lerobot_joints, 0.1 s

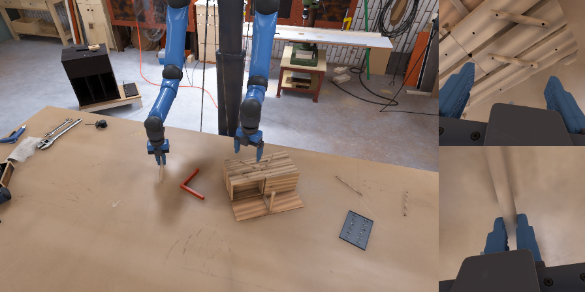R joints -6 32 51 0 -82 -16, 609 -157 48, 0 0 -100, 38 -92 0, 15. L joints 4 29 82 -1 -111 -21, 596 256 191, 1 2 -100, -28 -96 -2, 90. Torso joints 735. Base. Camera 1396 368 948, -72 -21 -67, -27 96 -1
{"right_j1.pos": -6.4, "right_j2.pos": 31.6, "right_j3.pos": 51.0, "right_j4.pos": 0.0, "right_j5.pos": -82.4, "right_j6.pos": -16.1, "right_grip.pos": 16, "left_j1.pos": 4.3, "left_j2.pos": 28.7, "left_j3.pos": 81.7, "left_j4.pos": -0.6, "left_j5.pos": -110.6, "left_j6.pos": -20.5, "left_grip.pos": 96, "t1.pos": 734.7, "forward.pos": 0.0, "left.pos": 0.0, "turn_left.pos": 0.0}

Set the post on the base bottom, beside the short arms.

{"right_j1.pos": -8.0, "right_j2.pos": 30.7, "right_j3.pos": 59.3, "right_j4.pos": 0.0, "right_j5.pos": -89.9, "right_j6.pos": -16.5, "right_grip.pos": 9, "left_j1.pos": 4.3, "left_j2.pos": 28.9, "left_j3.pos": 82.0, "left_j4.pos": -0.6, "left_j5.pos": -111.1, "left_j6.pos": -20.6, "left_grip.pos": 96, "t1.pos": 734.8, "forward.pos": -0.1, "left.pos": 0.0, "turn_left.pos": 0.0}
